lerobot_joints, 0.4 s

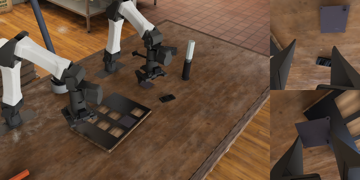R joints 26 12 102 66 90 43, 309 -147 74, 1 0 -100, 29 96 0, 60. L joints 5 8 107 63 88 -14, 332 282 71, 4 -4 -100, 32 95 -2, 75. Camera 1034 -653 883, -51 62 -60, 75 66 4
{"right_j1.pos": 25.9, "right_j2.pos": 11.6, "right_j3.pos": 102.3, "right_j4.pos": 65.7, "right_j5.pos": 90.2, "right_j6.pos": 42.9, "right_grip.pos": 80, "left_j1.pos": 4.7, "left_j2.pos": 8.3, "left_j3.pos": 106.7, "left_j4.pos": 62.7, "left_j5.pos": 88.1, "left_j6.pos": -14.0, "left_grip.pos": 100}

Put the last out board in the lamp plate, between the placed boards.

{"right_j1.pos": 31.7, "right_j2.pos": 15.0, "right_j3.pos": 97.4, "right_j4.pos": 67.0, "right_j5.pos": 90.2, "right_j6.pos": 32.4, "right_grip.pos": 76, "left_j1.pos": -3.8, "left_j2.pos": 6.8, "left_j3.pos": 113.4, "left_j4.pos": 59.0, "left_j5.pos": 89.7, "left_j6.pos": -10.4, "left_grip.pos": 100}
